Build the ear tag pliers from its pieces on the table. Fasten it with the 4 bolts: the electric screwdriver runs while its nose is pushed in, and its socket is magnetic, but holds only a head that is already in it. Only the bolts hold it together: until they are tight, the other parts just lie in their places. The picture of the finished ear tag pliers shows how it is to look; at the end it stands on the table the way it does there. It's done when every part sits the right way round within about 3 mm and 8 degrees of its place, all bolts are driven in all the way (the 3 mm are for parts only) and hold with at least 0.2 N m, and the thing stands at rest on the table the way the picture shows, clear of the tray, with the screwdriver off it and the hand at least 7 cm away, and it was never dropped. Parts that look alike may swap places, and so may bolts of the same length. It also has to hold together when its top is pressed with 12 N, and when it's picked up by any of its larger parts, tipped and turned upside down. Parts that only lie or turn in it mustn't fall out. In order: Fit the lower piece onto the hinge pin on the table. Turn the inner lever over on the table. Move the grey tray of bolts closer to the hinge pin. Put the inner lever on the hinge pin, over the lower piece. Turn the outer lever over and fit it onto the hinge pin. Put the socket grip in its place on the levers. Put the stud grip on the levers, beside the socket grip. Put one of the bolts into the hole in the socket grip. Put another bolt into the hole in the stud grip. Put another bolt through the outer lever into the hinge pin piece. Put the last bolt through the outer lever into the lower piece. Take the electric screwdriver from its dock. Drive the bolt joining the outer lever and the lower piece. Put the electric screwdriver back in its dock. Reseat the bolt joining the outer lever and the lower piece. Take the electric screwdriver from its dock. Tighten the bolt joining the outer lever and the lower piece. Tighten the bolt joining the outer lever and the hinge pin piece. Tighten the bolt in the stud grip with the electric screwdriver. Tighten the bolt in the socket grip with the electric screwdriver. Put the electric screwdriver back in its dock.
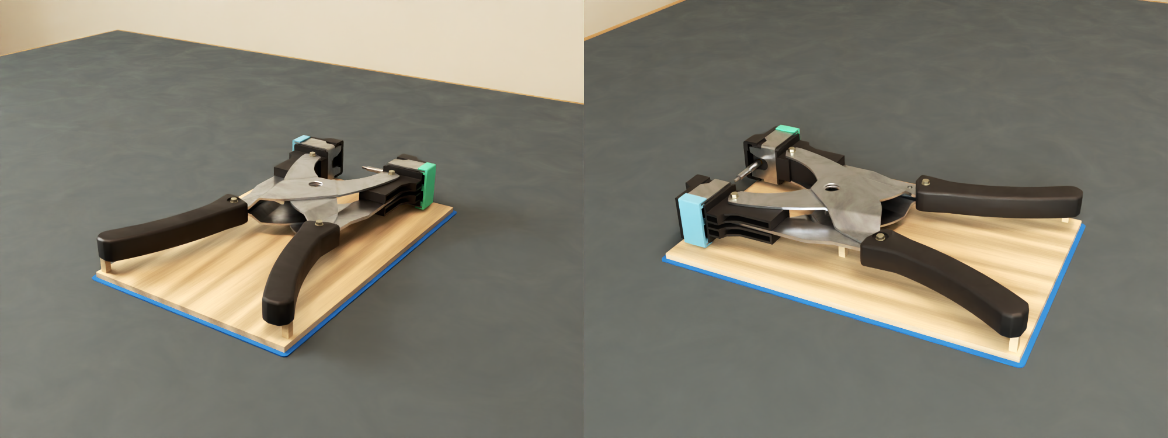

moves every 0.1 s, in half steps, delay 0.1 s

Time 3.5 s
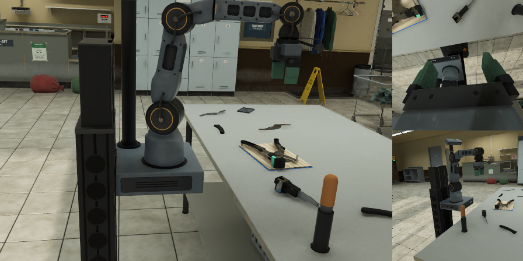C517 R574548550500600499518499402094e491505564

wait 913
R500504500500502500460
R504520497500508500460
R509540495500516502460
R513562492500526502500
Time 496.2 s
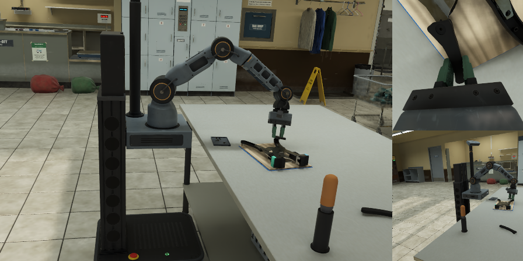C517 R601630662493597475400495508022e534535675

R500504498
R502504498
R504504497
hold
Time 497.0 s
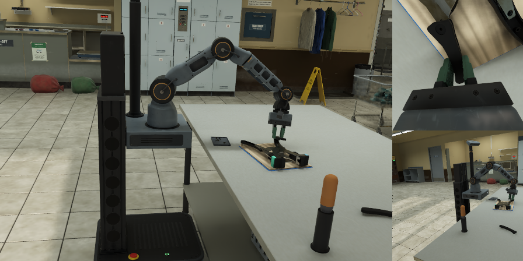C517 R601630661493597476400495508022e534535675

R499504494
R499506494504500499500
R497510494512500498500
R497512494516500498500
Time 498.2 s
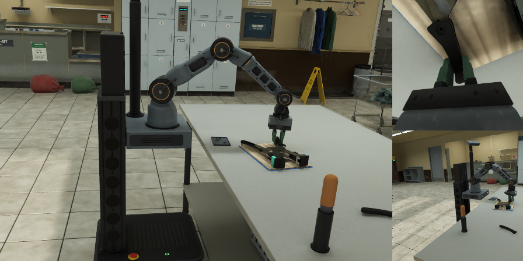C517 R601634661497600497400497506022e534535670

R496506499502504500500
R496504499500506500500
R496504499500506502500
hold
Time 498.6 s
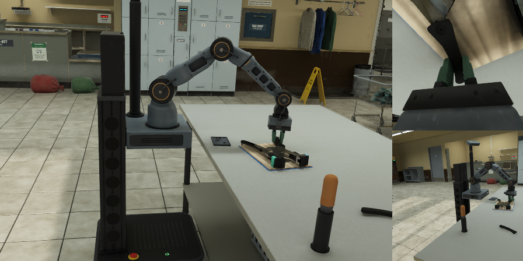C517 R601634661498600498400498508022e534535669

R496504499500502502500
R498504498500498500500
R500504500500496500500
R500504500500496502500
R498502498500500502500
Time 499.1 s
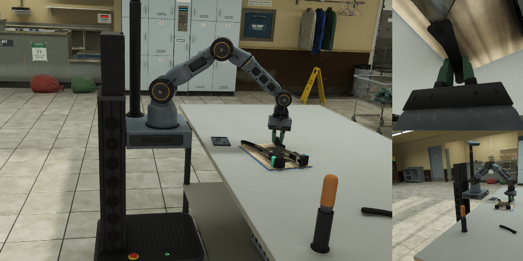C517 R601634661498600499400498507022e534535669

hold
R498502498
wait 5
R498502498500500500515
R498502498500500500510
hold
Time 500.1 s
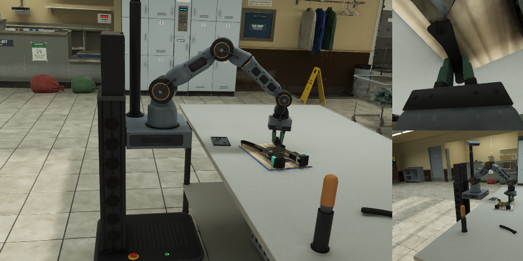C517 R601634661498600500400498507022e534535669

hold
hold
hold
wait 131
R500498502500500502500
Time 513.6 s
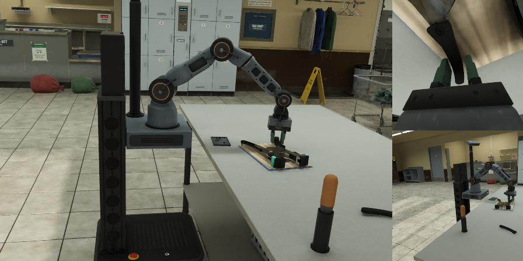C517 R601634661497600499400497507032e534535669

R500496502498502502468
R500496502498502502500
hold
hold
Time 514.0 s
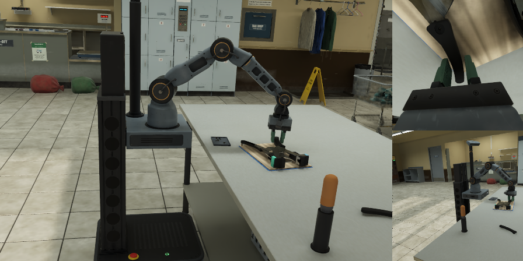C517 R601634661496600499400496508026e534535669

hold
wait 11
R498500500500500498500
R498500500496500499500
R500500500492498499500
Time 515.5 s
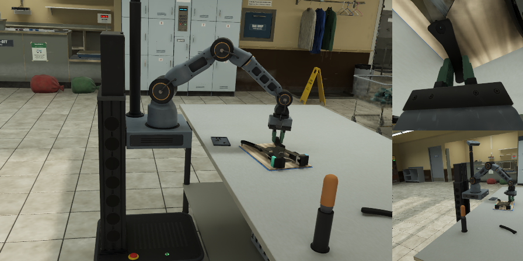C517 R601634661496600499400496508022e534535669

R500502500494496501500
R500504500500496500500
R500506500504498499500
R500506500502500500500
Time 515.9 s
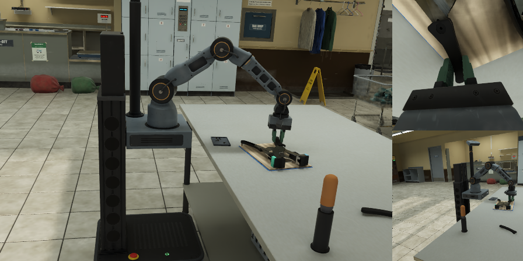C517 R601633661497600496400497506022e534535670

R498506500502502502500
R496506501502506502500
R496506501504508499500
R496506501502508500500
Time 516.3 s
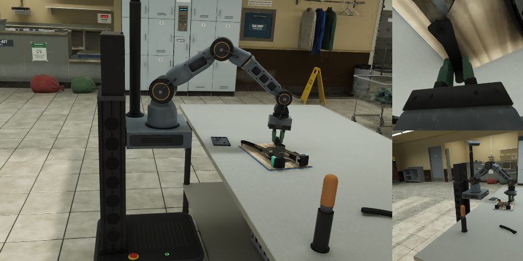C517 R601634661497600497400498508022e534535670

hold
R498504500500502502500
R500504500502500502500
R500506500502496502500
hold
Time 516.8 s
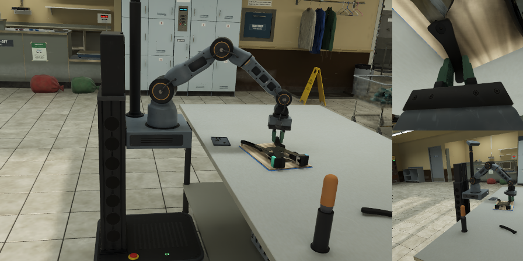C517 R601634661497600498400498508022e534535669

R500504500500502500500
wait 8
R498504500500500500514
R498504500500500500510
hold
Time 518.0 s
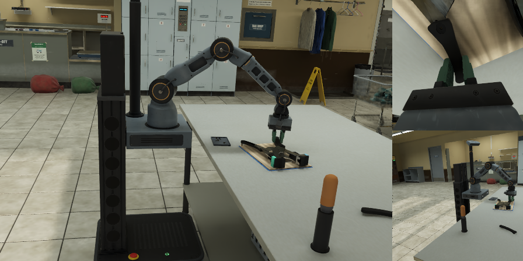C517 R601634661497600499400497508022e534535669

hold
hold
hold
hold
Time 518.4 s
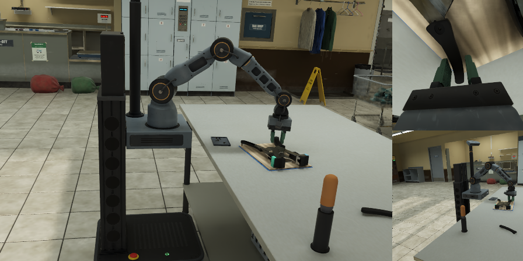C517 R601634661497600499400497508032e534535669

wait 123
R500498500500500502468
hold
hold
hold
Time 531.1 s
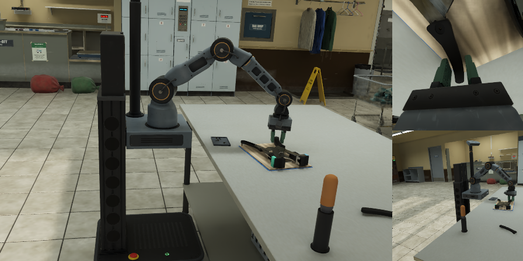C517 R601634661496600499400496508031e534535669

hold
hold
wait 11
R500500500502502498500
R500500500498500498500
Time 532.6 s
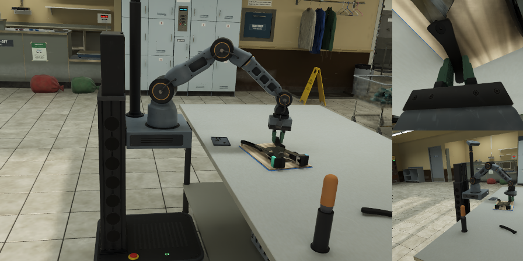C517 R601634661497600499400497508022e534535669

R500500500494498501500
R502502500496496501500
R502504500502496500500
R500504500504498499500
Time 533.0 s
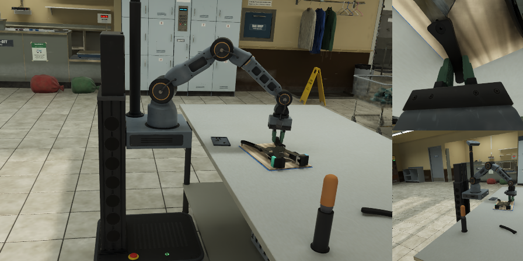C517 R601634661497600497400497507022e534535670

R500504500502500500500
R498504500500504500500
R496504501502506500500
R496504501502506500500
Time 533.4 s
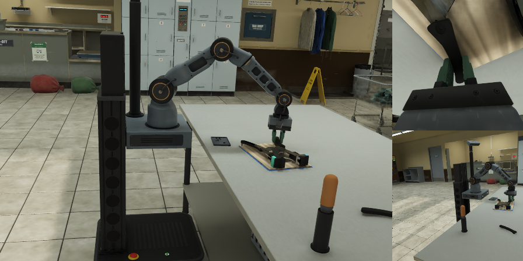C517 R601634661497600499400497508022e534535669

R496504501502508500500
R498504500502506500500
R498504500502502502500
R500504500502498502500
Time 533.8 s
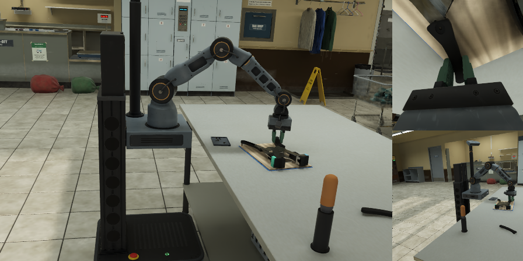C517 R601634661498600499400498509022e534535669

R500504500502496500500
R500506500502498500500
R500506500502500500500
hold
hold
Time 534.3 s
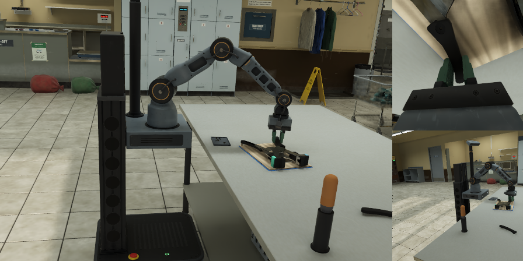C517 R601634661498600499400498508022e534535669

R498506500
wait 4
R498506500502502502514
R498506500502502502510
hold
R498506500502500500500
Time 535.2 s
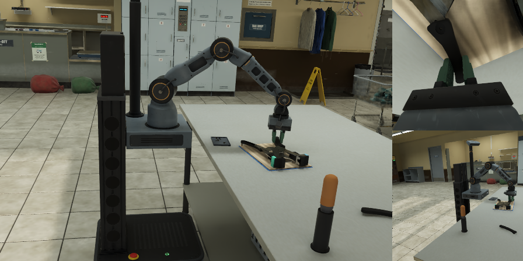C517 R601634661497600499400497508026e534535669

hold
hold
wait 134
R500498500
R502496500499500504500
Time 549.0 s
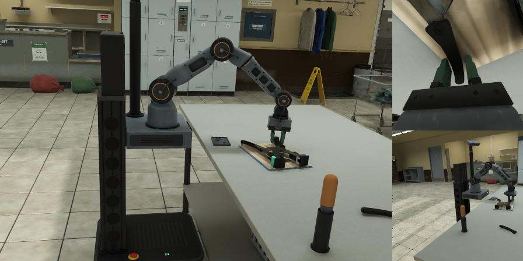C517 R601635661498600500400498508032e534535669

R502494500497500505468
hold
hold
hold
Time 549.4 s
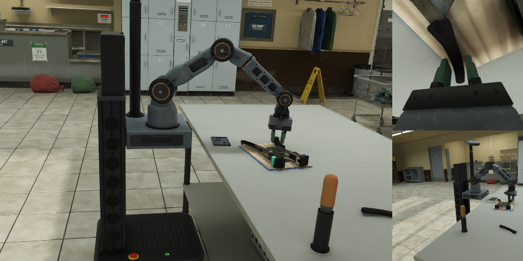C517 R601634661496600499400496508032e534536669

R500500500500500502500
hold
hold
hold
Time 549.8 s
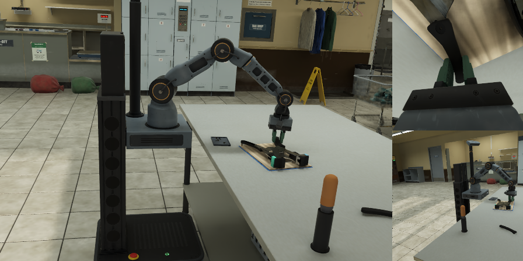C517 R601634661495600499400495508022e534536669

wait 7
R500500500502500498500
R500502500501500494500
R500500500497500496500
R500500500494498499500
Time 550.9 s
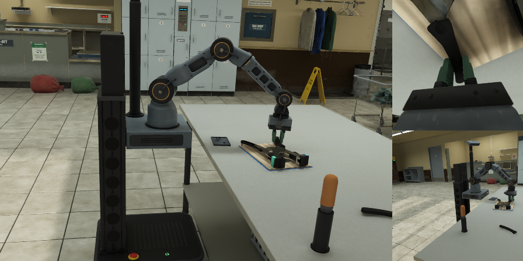C517 R601634661498600499400498508022e534535669

R500502500496496501500
R502504500502494500500
hold
R500504500502498500500
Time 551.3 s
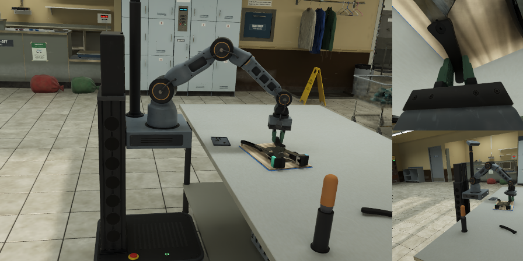C517 R601634661497600498400497507022e534535670

R498504500500502500500
R498504500500504500500
R498504500500506500500
R498504500502508500500
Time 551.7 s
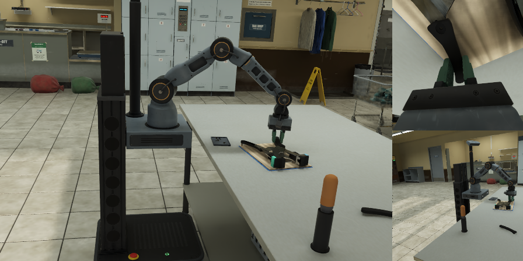C517 R601634661498600498400498508022e534535669

R498504500502506500500
R498504500502502500500
R500506500502498502500
R500506500502496502500
hold
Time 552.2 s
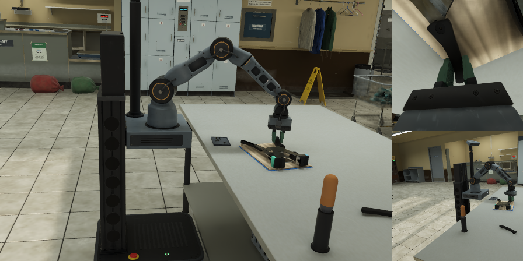C517 R601634661498600499400498509022e534535669

R498506500502500500500
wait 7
R498506500502500500514
R498506500502500500510
hold
hold
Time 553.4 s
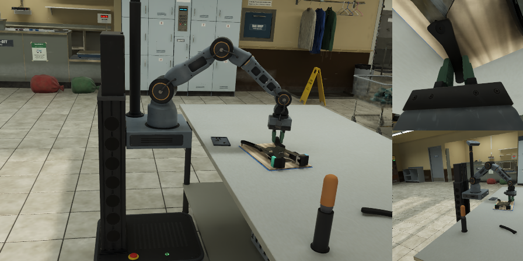C517 R601634661498600499400498508022e534535669

hold
hold
hold
hold
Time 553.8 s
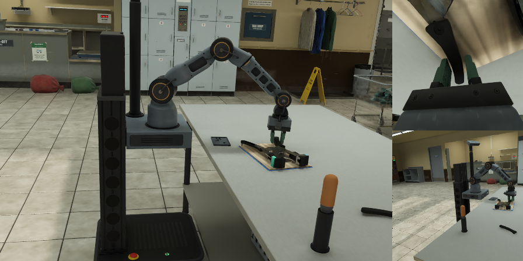C517 R601635661498600500400498508032e534535669

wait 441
R500496500
R500488500
R498478500500496500500
R492464501500490500500
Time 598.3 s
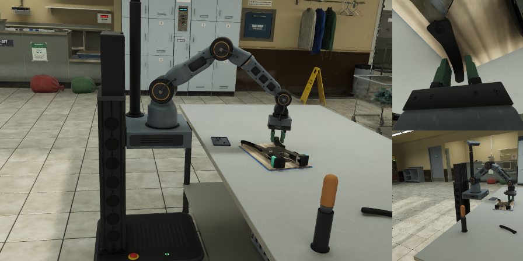C517 R601633661498600500400498508032e533535669

R482450501502480500500
R472442500502466500500
R464436499504452499500
R456428501504442499500
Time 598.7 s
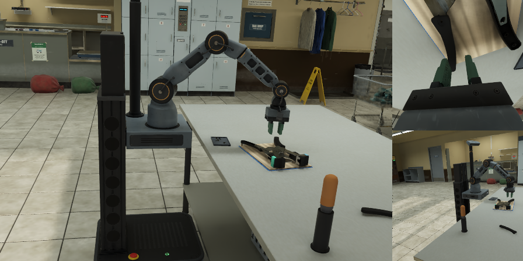C517 R597624661498600500400498494032e528528669

R452424501504436499500
R450426503504434499500
R448428504506434499500
R446426502506434499500
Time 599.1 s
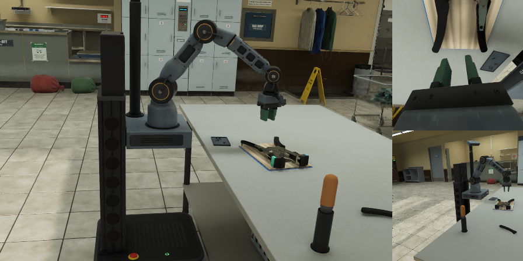C517 R586607661498600503416500446032e515518670

R446424502504434499500
R447424500504434499500
R449426499504436499500
R451430499504440499500
